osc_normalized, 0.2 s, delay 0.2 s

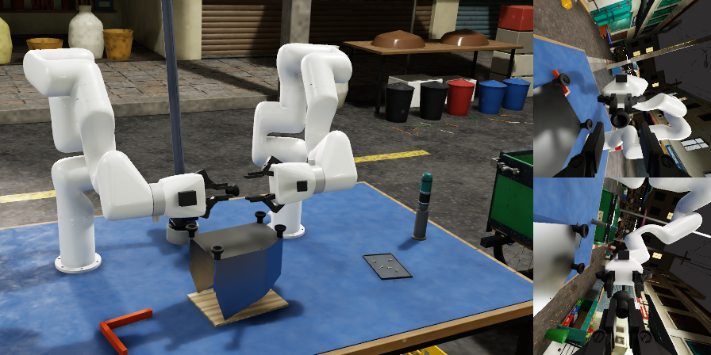R 410 -43 312, 0 100 -1, -26 1 97, 14. L 411 47 315, 0 -100 0, -26 0 96, 46. Camera 1766 -600 882, -84 42 -34, 43 90 5

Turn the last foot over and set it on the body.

[0.000, 0.000, 0.000, 0.000, 0.000, 0.000, 1.00, -0.007, -0.066, -0.004, -0.004, 0.013, 0.002, -0.03]
